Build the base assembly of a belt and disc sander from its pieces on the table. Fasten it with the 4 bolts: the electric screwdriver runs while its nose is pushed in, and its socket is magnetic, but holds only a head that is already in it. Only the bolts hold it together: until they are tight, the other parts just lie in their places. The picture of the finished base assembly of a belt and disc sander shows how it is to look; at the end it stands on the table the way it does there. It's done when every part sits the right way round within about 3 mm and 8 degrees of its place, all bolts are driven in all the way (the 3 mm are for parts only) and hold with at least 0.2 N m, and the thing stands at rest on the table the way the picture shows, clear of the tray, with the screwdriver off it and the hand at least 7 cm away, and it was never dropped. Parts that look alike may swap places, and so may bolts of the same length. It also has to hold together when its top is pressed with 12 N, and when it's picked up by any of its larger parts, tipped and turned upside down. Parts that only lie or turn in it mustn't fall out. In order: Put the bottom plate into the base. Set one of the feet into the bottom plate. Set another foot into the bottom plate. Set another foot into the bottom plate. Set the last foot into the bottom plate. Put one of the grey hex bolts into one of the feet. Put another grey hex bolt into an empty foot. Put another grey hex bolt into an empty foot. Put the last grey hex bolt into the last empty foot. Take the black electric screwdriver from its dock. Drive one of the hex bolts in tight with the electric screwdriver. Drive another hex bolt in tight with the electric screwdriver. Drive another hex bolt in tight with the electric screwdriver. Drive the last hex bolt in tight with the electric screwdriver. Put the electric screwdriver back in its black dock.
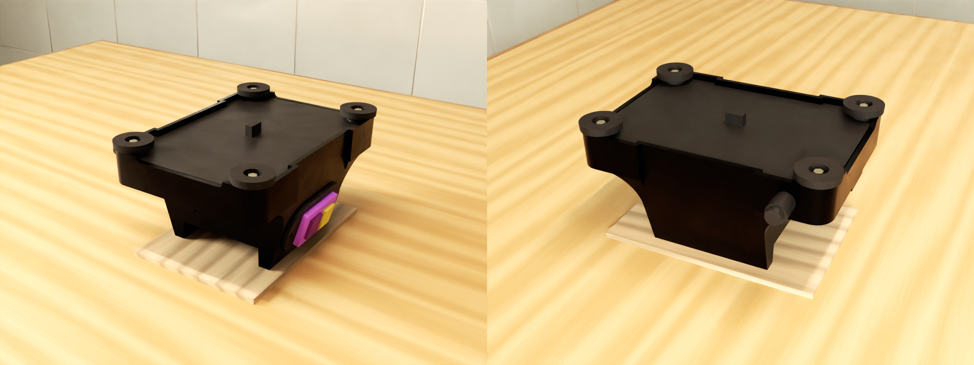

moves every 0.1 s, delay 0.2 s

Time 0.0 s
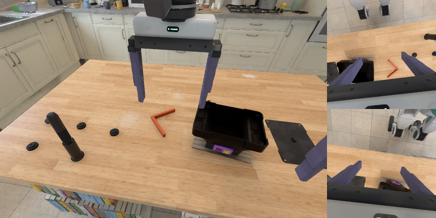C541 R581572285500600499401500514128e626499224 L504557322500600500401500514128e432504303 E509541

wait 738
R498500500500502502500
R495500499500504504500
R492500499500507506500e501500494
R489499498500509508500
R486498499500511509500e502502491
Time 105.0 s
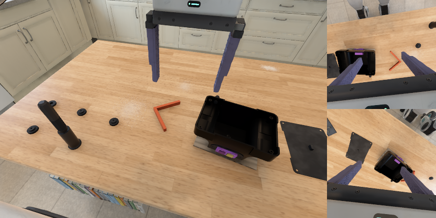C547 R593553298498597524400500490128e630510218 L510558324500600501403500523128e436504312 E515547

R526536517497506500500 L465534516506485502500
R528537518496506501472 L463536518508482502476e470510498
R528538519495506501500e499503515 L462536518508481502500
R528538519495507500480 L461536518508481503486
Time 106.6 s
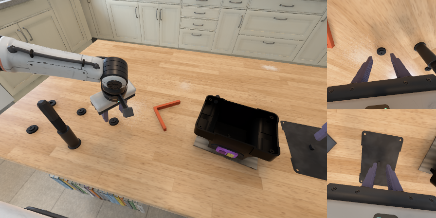C547 R636619326499600498403499525030e621530256 L448619352470591529429500429058e402529308 E515547

R500507502
hold
L501500500
L500500500
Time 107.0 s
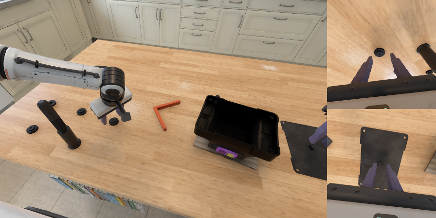C547 R637623327500600499403500526030e620533258 L446623354470591530430500429058e402531308 E515547

hold
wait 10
R500502500
R502509500e498502503
R503516501
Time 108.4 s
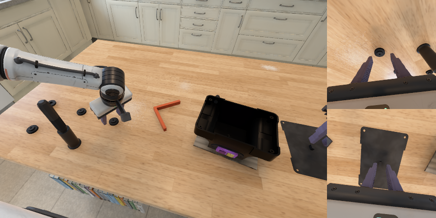C547 R637623327500600499403500526030e620533258 L446623354470591530430500429058e402531308 E515547

R503520501
R502520500
R500514500
R499509500
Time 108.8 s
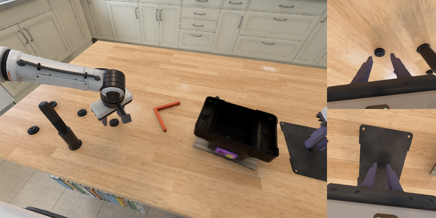C547 R638633327500600498403500526030e618539260 L446625354470591530430500429058e402532309 E515547

hold
hold
R501500500500500500470
hold
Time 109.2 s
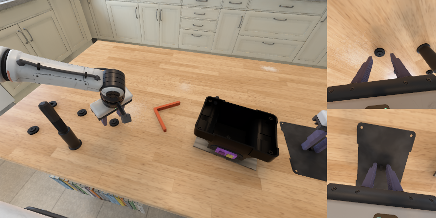C547 R638635327500600499403500526030e618540260 L446625354470591530430500429058e402532309 E515547

hold
R499500500
hold
hold
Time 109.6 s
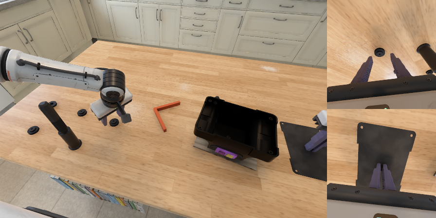C547 R638635328500600499403500526007e618540260 L446625354470591530430500429058e402532309 E515547

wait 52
R500497500
R500490500
R499478500
R495464500501498500500
R489456499500495500500
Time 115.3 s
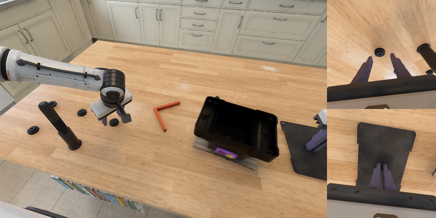C547 R637631327500600499403500526007e619538259 L446625353470591530430500429058e402532308 E515547

R485452498500490500500e506472489
R482450498500486500500
R480449497500484501500
R478450498499483501500
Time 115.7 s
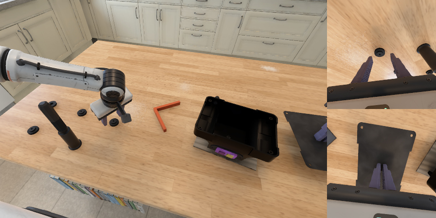C547 R631611327501600499401501512007e622526253 L446625353470591530430500429058e402532308 E515547

R476452498499482500500e498478495
R473453498500482500500
R471454497500482500500
R470456497500482500500e495481498 L500500500
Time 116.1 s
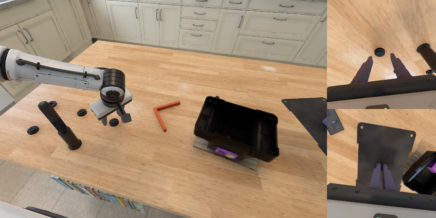C547 R621590325500600499401500485007e622517250 L446625354470591530430500429058e402532308 E515547

R467458497500481501500
R464460496499481501500
R461464496500482500500e491482503
R457469496500482500500
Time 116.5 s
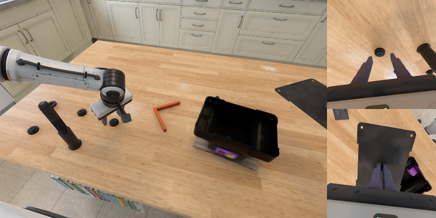C547 R607572324500600499410500457007e620510250 L446625354470591530430500429058e402532309 E515547

R453477495500481500500
R450487495500481500500e489490509
R449499496500482500500
R450510497499482501500e488497514
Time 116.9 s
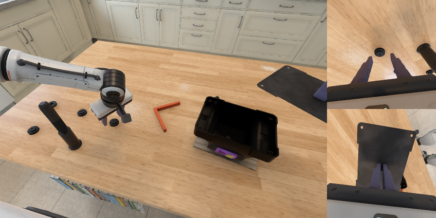C547 R587562321501600499425501434007e615504252 L446625354470591530430500429058e402532309 E515547

R454522498499482501500
R459530500500483501500
R464537501500484501500
R470539503500486500500e489513519
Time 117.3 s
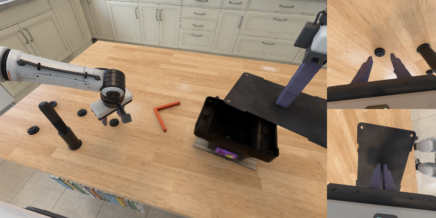C547 R567571320501600499446500416007e610505259 L446625354470591530430500429058e402532309 E515547

R477539506500491500500
R485534507500495501500
R494524508
R499514507e496504505
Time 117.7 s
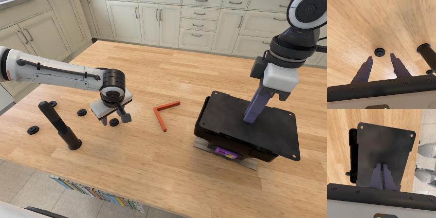C547 R556588322501600499459499409007e606511267 L446625354470591530430500429058e402532308 E515547

R500505503
hold
R501498500
hold
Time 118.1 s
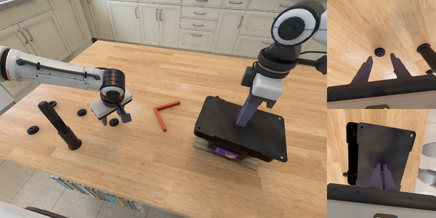C547 R556592324501600499459499409007e605513268 L446625354470591530430500429058e402532309 E515547

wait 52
R500500501
R502503506
R505507512499499500500
R508512518497500501500
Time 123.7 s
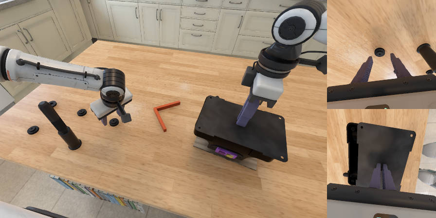C547 R556592324501600499459499409007e605513269 L446625354470591530430500429058e402532309 E515547

R509515520497500501500
R507514516498500501500
R504511510
R502508505
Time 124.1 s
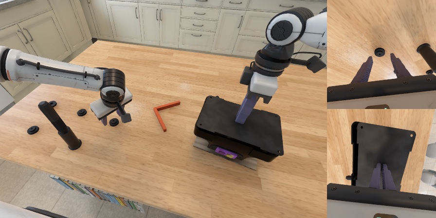C547 R559598332499600495460495408007e601519273 L446625354470591530430500429058e402532308 E515547

R500506502
R500504502
R500503502
R501502501
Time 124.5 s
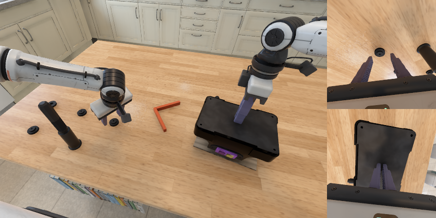C547 R560602334499600495460495409007e600521275 L446625354470591530430500429058e402532309 E515547

R501501501
R501500501501500499500
R500500501
R500501500502500499500
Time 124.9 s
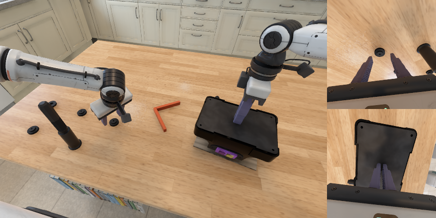C547 R560603335499600495460495409007e600522275 L446625354470591530430500429058e402532309 E515547

R500502500502500499500
R500501500502500499500
R500501500
R499501499501500500500
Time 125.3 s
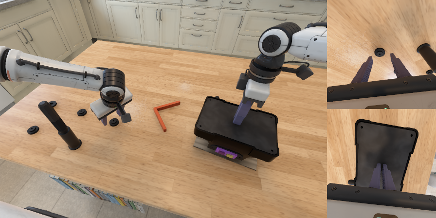C547 R560604335501600498460498408007e601522274 L446625354470591530430500429058e402532309 E515547

Re500496499
hold
hold
hold
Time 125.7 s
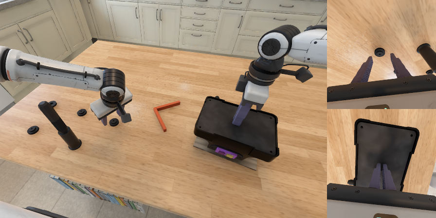C547 R560605335501600499460500408007e601521274 L446625354470591530430500429058e402532309 E515547

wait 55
L499501501
L497506505
L496512508
L497516508
L497516505
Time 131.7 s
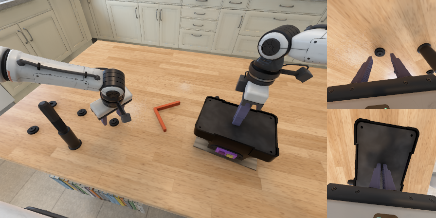C547 R560605335501600499460499408007e601521274 L445626355470590530430500428058e403533309 E515547

L498512503
L500508501
hold
hold
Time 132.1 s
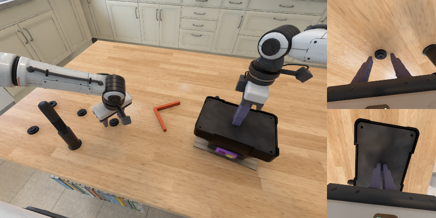C547 R560605335501600499460499408007e601521274 L444632357470591530430500429058e404536310 E515547

L500500500500500500460
L500500500500500500460
L500500500500500500460
hold
L500500500500500500460
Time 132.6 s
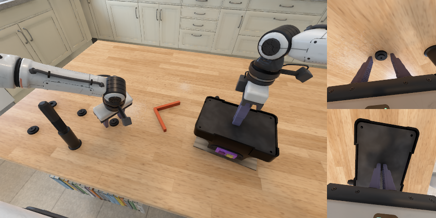C547 R560605335501600499460499408007e601521274 L444633357470591530430500429052e404536310 E515547

L500500500500500500490
L500500499500500500490
L500500499500500500490
hold
hold
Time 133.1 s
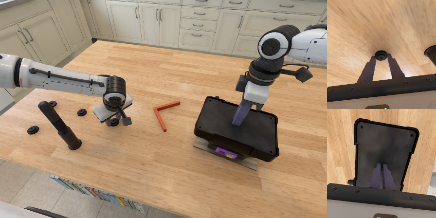C547 R560605335501600499460499408007e601521274 L444633357470591530430500429039e404536310 E515547

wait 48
R500500500500500500519
hold
hold
hold
hold
hold
R500498499 L500497501
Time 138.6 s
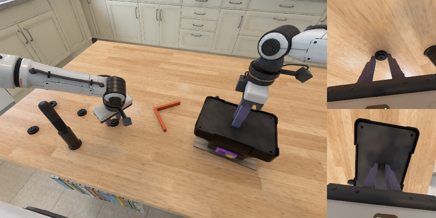C547 R560605335501600499460500408026e601521274 L444633357470591530430500429039e404536310 E515547

R500491499 L500490501
R498482501500501502500 L502481499500499498500e494489497
R493474502498504506506 L506472497498498493500
R487471504497507511508 L512467496497496486500
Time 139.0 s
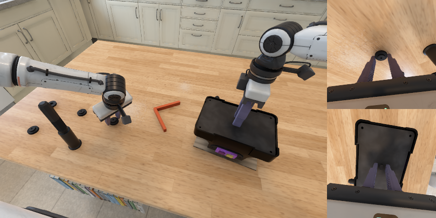C547 R560602335500600499459499409026e601520273 L444630357471591530430501428039e402535309 E515547

R481476505495510516500 L516470495496495480500
R477480506494512520513 L519473495495494477500
R475483507494512522500 L521475494494494476500
R476484508495512522504 L522475494495494476500
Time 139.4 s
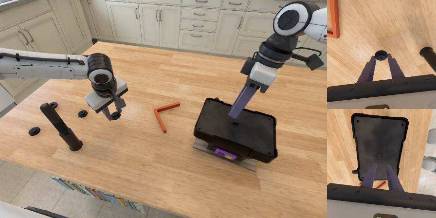C547 R552592337477597494449482416039e602522274 L451618355494597523438515423039e392532302 E515547

R476485509495513522500 L523476494495493475500
R475486509494513522505 L523477495495493475500
R476487509494513522500 L523477495495494475500
R476487509494512521504 L523477495495494475500
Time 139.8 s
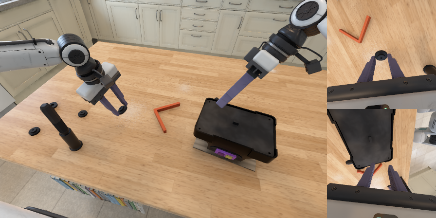C547 R541585340445584493444457429048e604529274 L461607353528594518455529416039e383534294 E515547

R476487509495512522500 L523476495495493475500
R475487509495513522505 L522476495495493475500
R476487510494513522500 L523475495495494475500
R475487510494513522500e505534493 L524474496495494475500
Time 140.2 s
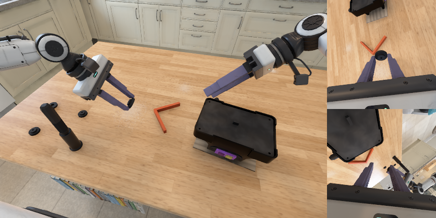C547 R530579344421561499450434444057e606538272 L470596351559579516476536410039e377536287 E515547

R475488510495513522500e504541492 L524474496495494476500e493506490
R476488510495512522500e501543490 L524474496495494476500
R476487510495512522500e497543490 L525473497495493475500
R475490509494512521500e494542489 L526475497495494476500
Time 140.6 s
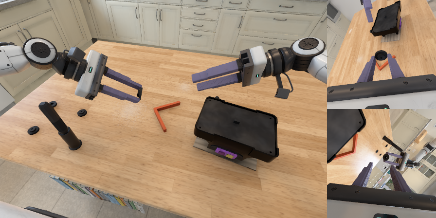C547 R520572348406533511465416459057e607552269 L481583349582554518498535406039e374537282 E515547

R474492507495511519500e491539489 L528476499496494479500
R475494505496509515500e489533492 L527480500497496484500
R478497502498506509500 L522487500498498491500e506513507
R485499501 L515494501499499496500
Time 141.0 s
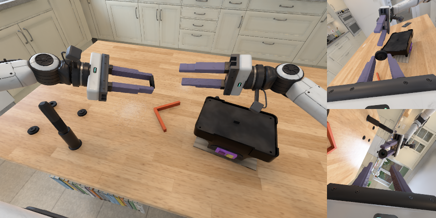C547 R508568352404509525484406471057e604568265 L492573349593528523516527405039e375541283 E515547

R492500500 L507498500
L502499500
hold
hold
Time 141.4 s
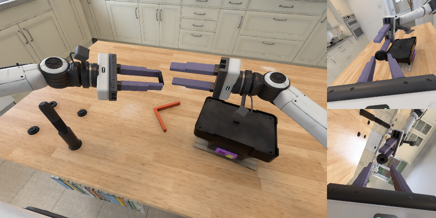C547 R504568352404506527486405472057e602570265 L496572349594525524518526405039e377544284 E515547

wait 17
R498501499
R493501498
R488502498
R486502498500500501500
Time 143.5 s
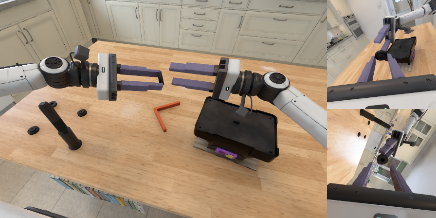C547 R503568351404506527486405472057e602571265 L496572349594525524517526405039e376544284 E515547

R488502498
R491501499
R494500499
hold
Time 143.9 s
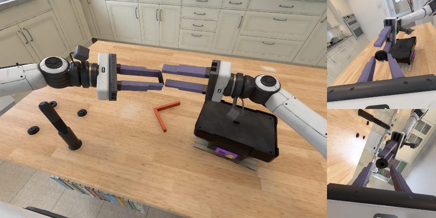C547 R498569351404505527487405472057e599572266 L496572349594525524517526405039e377544284 E515547

R500500500
R501500500500500500460
R500500500500500500460
R500500500500500500460
R500500500500500500460
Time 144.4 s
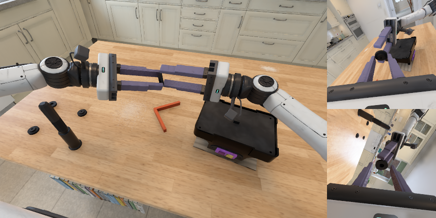C547 R497569350404505527487405472051e599572266 L496572349594525524517526405039e377544284 E515547

R500500500500500500490
R500500500500500500490
R500500500500500500490
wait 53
L500500500500500500517
hold
hold
hold
hold
